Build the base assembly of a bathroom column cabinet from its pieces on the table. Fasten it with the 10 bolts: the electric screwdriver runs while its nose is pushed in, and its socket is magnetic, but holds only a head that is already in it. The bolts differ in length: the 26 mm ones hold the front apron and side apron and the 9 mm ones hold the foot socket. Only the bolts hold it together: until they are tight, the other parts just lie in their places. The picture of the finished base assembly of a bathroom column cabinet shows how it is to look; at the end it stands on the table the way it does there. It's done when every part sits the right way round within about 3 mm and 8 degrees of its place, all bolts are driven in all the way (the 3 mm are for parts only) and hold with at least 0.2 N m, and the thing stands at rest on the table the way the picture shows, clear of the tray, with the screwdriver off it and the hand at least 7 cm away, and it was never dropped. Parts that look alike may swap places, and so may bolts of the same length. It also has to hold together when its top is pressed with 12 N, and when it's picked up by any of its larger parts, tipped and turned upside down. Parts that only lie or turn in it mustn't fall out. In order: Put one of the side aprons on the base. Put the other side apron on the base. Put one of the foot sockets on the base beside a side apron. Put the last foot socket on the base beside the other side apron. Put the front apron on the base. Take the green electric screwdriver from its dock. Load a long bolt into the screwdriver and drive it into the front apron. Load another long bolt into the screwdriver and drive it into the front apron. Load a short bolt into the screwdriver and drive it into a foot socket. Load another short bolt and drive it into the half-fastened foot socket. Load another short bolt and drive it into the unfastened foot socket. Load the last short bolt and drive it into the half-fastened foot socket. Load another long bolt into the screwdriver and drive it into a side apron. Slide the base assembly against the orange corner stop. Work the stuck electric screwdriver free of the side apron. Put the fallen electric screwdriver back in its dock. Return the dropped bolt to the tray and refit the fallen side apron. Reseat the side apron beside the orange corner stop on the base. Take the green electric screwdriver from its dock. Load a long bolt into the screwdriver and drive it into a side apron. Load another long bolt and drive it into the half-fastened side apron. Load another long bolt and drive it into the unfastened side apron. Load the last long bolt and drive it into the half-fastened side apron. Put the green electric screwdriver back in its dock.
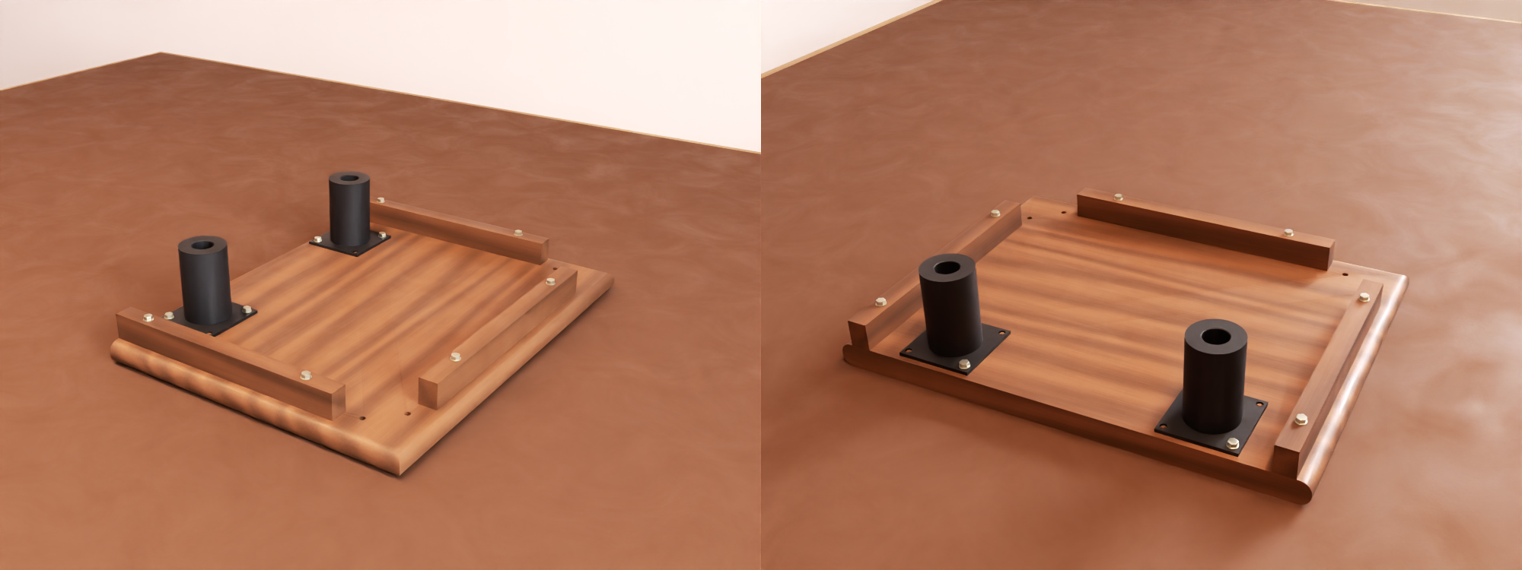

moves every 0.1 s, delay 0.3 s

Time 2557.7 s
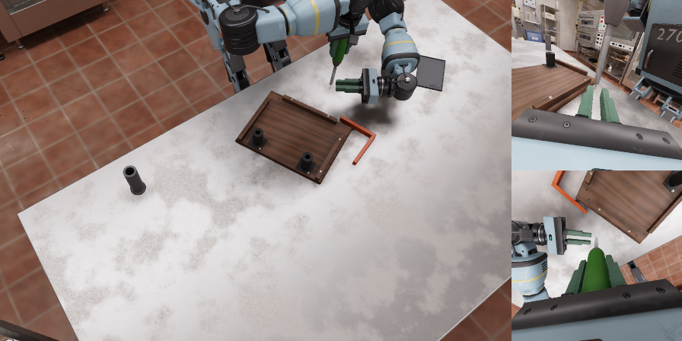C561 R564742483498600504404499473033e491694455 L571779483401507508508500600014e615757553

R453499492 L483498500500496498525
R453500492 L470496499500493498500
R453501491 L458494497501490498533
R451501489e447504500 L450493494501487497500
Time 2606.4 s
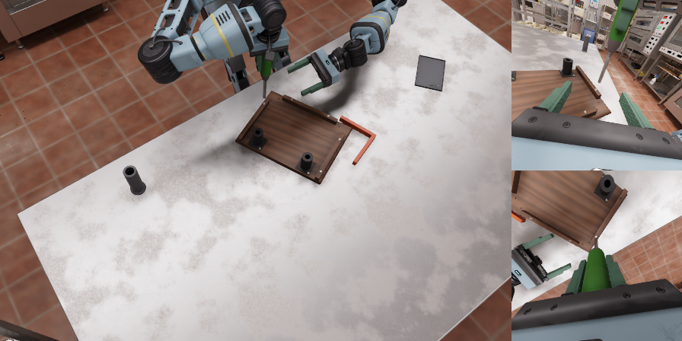C561 R510749474498600503404499473033e441716451 L540772482413522456453489587085e627759575

L544505504517481501491e526454511
L546504505517481501500e521463515
L548507506518481501492e513484522
R500498500 L552504504519479500500
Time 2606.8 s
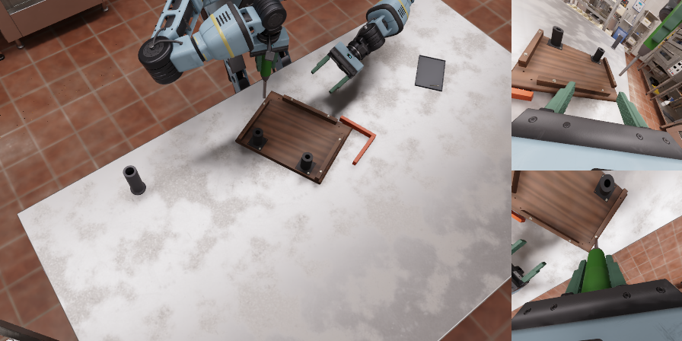C561 R510748474499600503404499473033e440716451 L561775483430536438428467561069e641740582

L555507505521477501491
L556508505521476501500
L555510507522476500491
L555510508522476500500
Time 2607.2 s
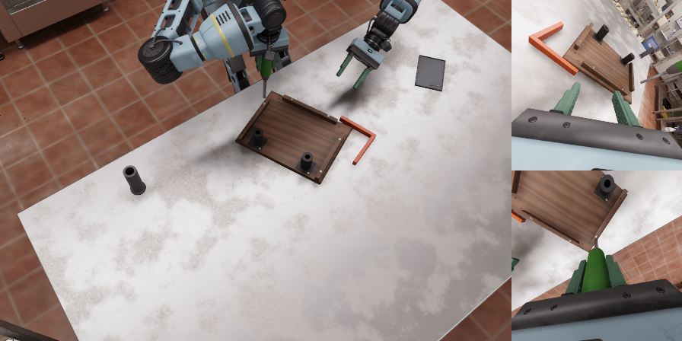C561 R510749474498600503404499473033e441716451 L583777486450554432415453525052e646734592

L556509509521476501491e503486502
L554510510521476501500
L552511511521476500494
L551509511521476500500
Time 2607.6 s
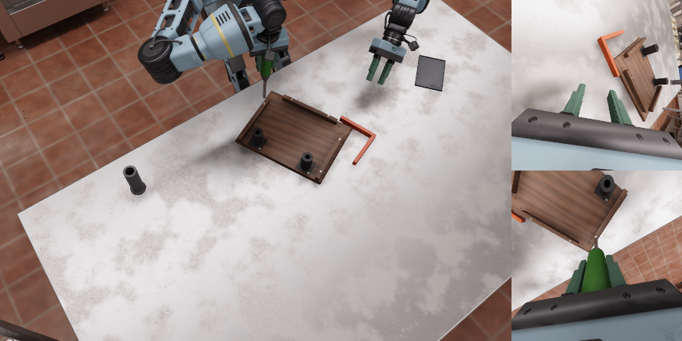C561 R510749474498600503404499473033e441716451 L608782489473575440415452477034e647729595

L552506511521476500500e500489484
L552506510522476501500
L552507510522477501500
L549506510520479500500
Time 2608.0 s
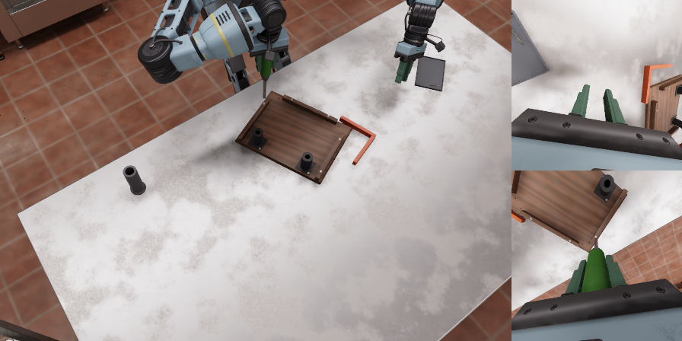C561 R510749474498600503404499473033e441716451 L632785494491591460433465435026e648725591

L544505510518480500500
L532510508513485500500
L521516505508491499500
L510516503504496499500
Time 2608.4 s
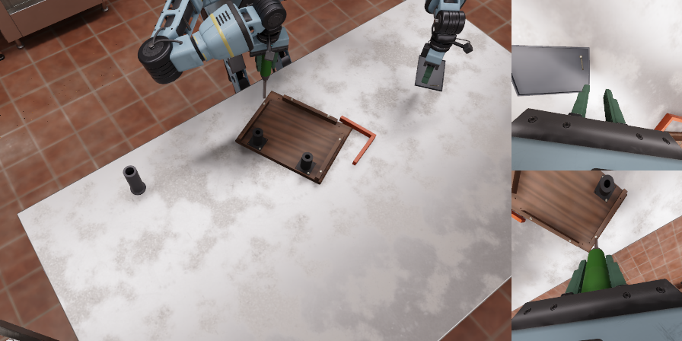C561 R510749474498600503404499473033e441716451 L654788499499599489461489409026e645723580

L503510501502499500500
L500505500
hold
hold
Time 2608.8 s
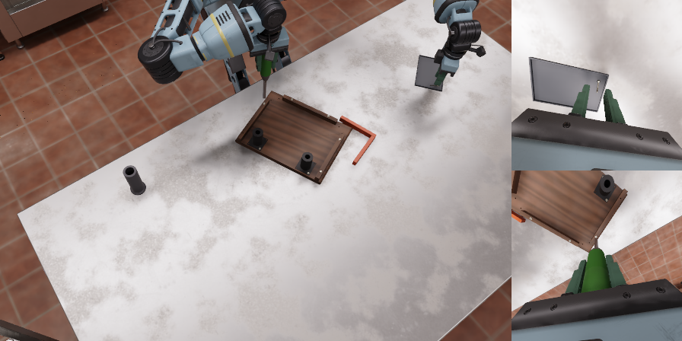C561 R510749474498600503404499473033e441716451 L662794501499600500473500404026e643725574

hold
hold
hold
hold
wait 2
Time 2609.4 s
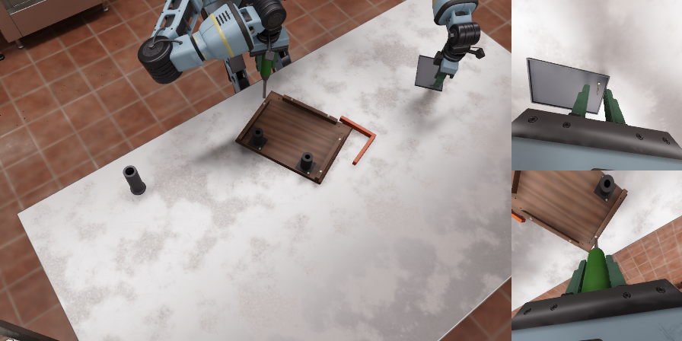C561 R510749474498600503404499473033e441716451 L662795501499600500472500404026e643725574

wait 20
L500500500500500500484
L501501498
L503503496500500500474
L504505495
L504506495
L502505496
L501505499
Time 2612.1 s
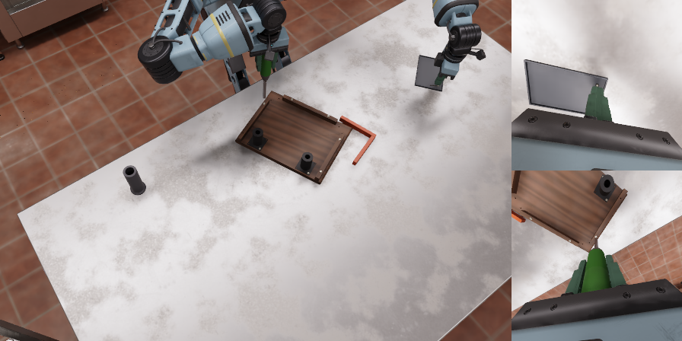C561 R510749474498600503404499473033e441716451 L663796499499600500473500404000e642726572

L501503503
L501501506
L501500509
L500501510
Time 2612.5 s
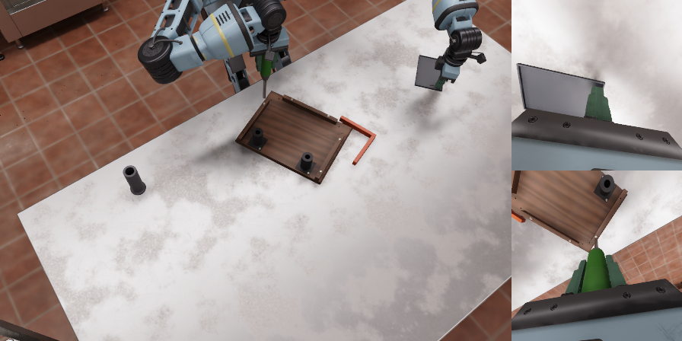C561 R510749474498600503404499473033e441716451 L664798499499600500472500404000e642726571

L500501509
L500501508
hold
L500500502
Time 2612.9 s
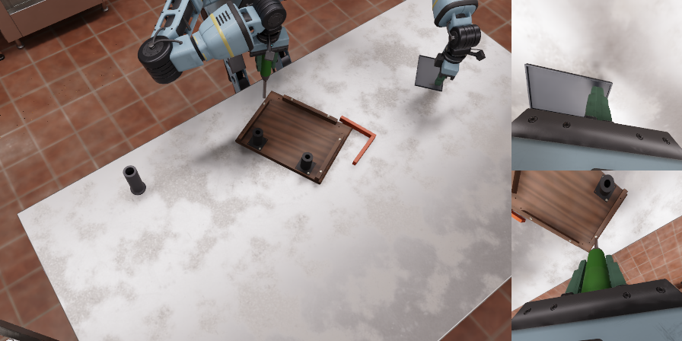C561 R510749474498600503404499473033e441716451 L664798503499600500473500404000e643726575

L500497501
L500494500499498500515
L498493499499492500500
L496494498500485500518
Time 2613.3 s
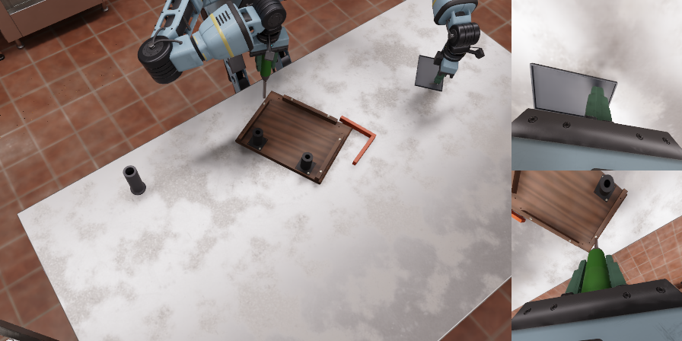C561 R510749474498600503404499473033e441716451 L664797504499600500472500404000e644726577

L495495497500482500500
L494496498500482500500e501495499
L495497499500486500500
L498498499500491500500
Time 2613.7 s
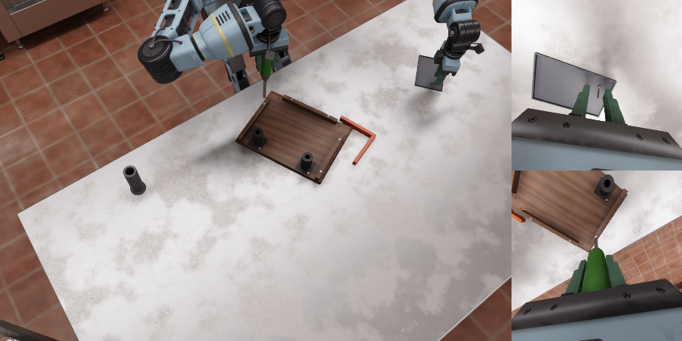C561 R510749474498600503404499473033e441716451 L662795503499600499492499400026e644725577

hold
L499500500
L499500500
hold
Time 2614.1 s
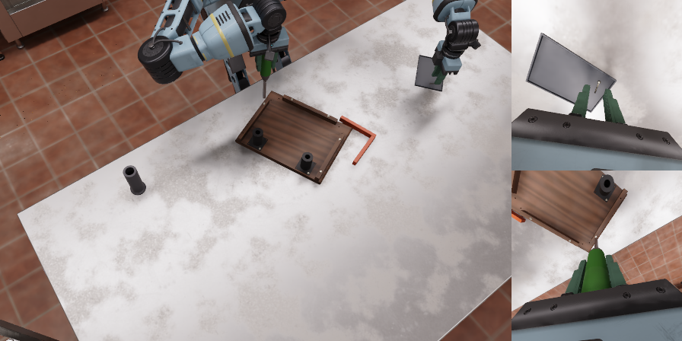C561 R510749474498600503404499473033e441716451 L661794503500600499507499400026e644724577

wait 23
L500500500500500500490
L500503500500502500500
L500506500500505500491
L499510501500506500500
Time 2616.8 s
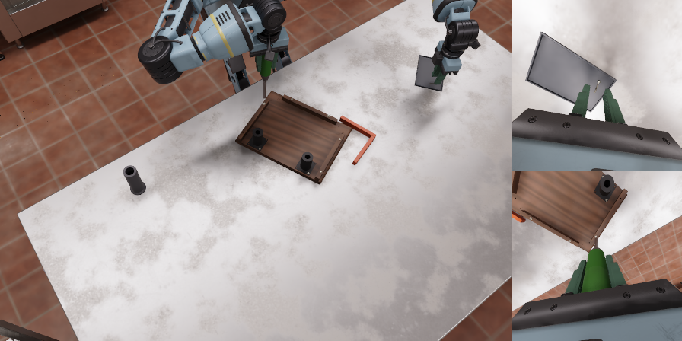C561 R510749474498600503404499473033e441716451 L661794503500600500506500400022e644724577

L499511501500505500500
L500510501500503500500
L500507500
L500505500
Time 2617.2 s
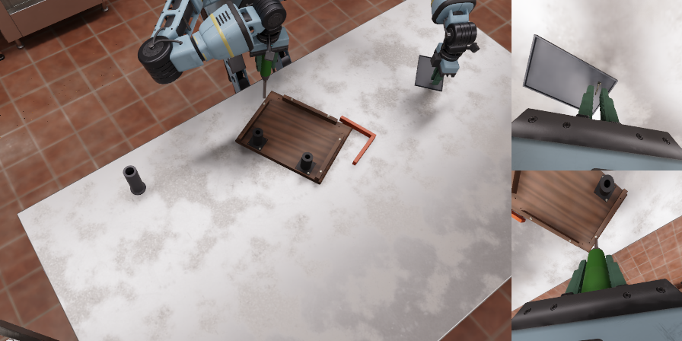C561 R510749474498600503404499473033e441716451 L661798503499600500499500400013e644726577

hold
L500502501500500500487
hold
hold
L500502500
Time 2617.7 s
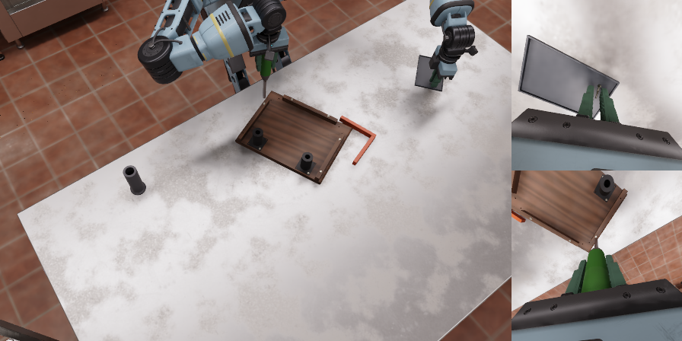C561 R510749474498600503404499473033e441716451 L661799503500600500498500400013e644726576

hold
hold
hold
hold
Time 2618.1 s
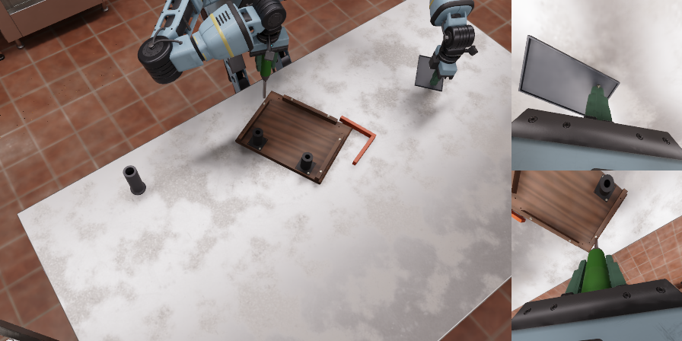C561 R510749474498600503404499473033e441716451 L661799503500600500498500400000e644726576

hold
hold
L500502500500500500515
hold
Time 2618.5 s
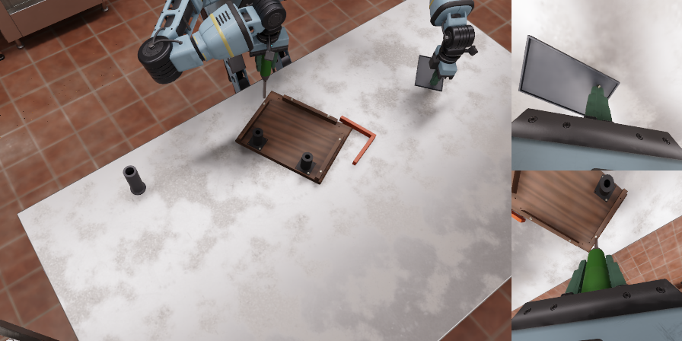C561 R510749474498600503404499473033e441716451 L661799503500600500498500400000e644726576

hold
hold
L501502501500500500504
L500500501
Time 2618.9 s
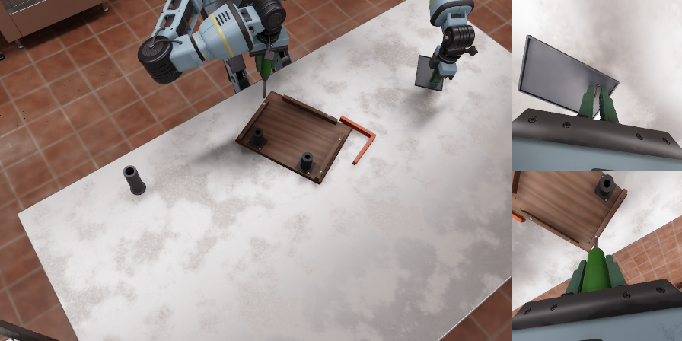C561 R510749474498600503404499473033e441716451 L661799503500600500498500400015e644726576

L500496501500500500507
L500491501
L500486499
L500488499
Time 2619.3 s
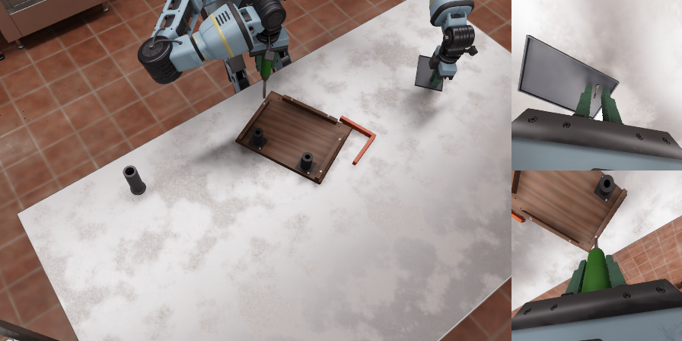C561 R510749474498600503404499473033e441716451 L660799503500600500498500400025e644726577

L500493499
L500497499
hold
hold
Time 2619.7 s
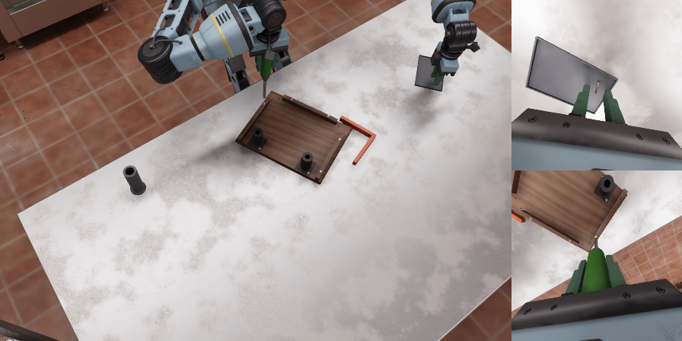C561 R510749474498600503404499473033e441716451 L661795503500600499498499400026e644724577

hold
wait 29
L500500500500500500489
L500502500
L499506500500500500493
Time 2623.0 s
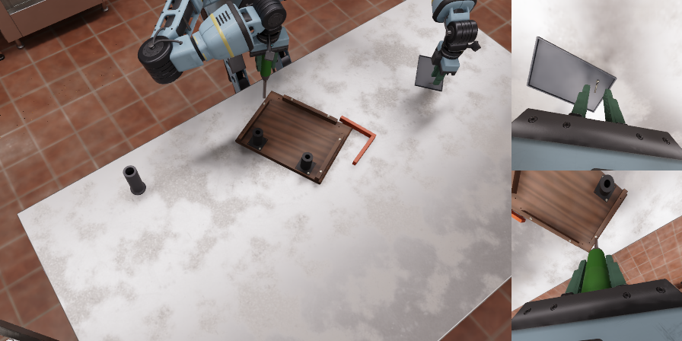C561 R510749474498600503404499473033e441716451 L661794503500600500498500400026e644724577

L500509500
L501510500
L501509500
L500508501
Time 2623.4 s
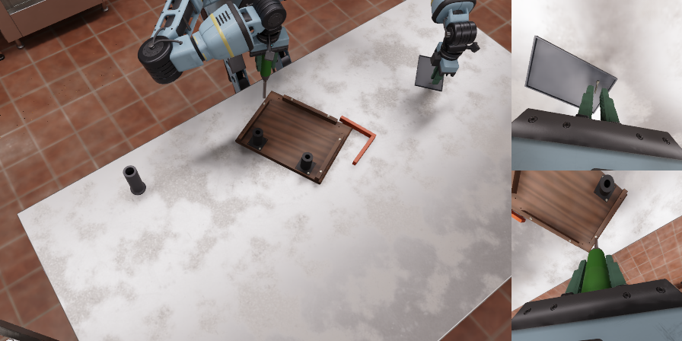C561 R510749474498600503404499473033e441716451 L660797503499600500498500400013e644725577

L500505501
hold
L500503501501500500487
hold
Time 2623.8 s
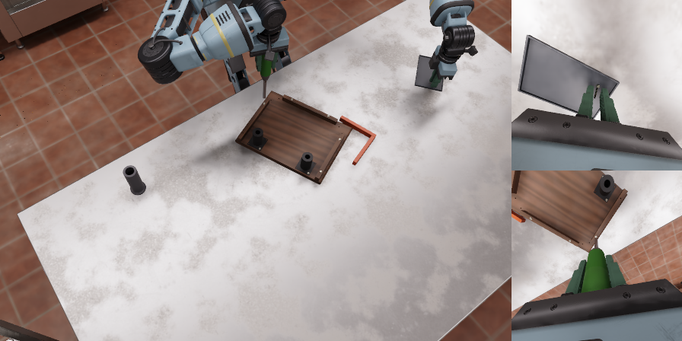C561 R510749474498600503404499473033e441716451 L661799503500600499498499400013e644727576

hold
hold
L500503501500500500500
hold
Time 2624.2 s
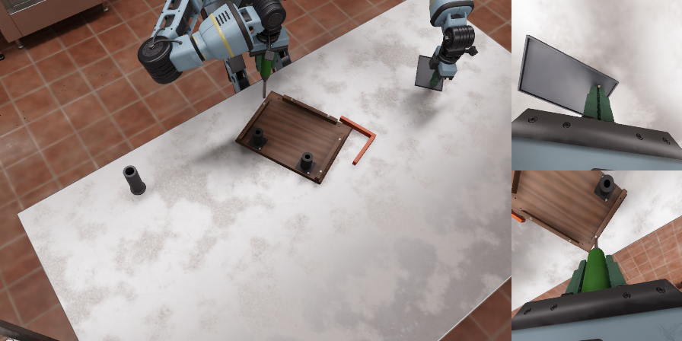C561 R510749474498600503404499473033e441716451 L660799503500600500498500400000e644727576

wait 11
L500502501
L501499501
L501494501
L496482499498503499500
L489472497494506498500
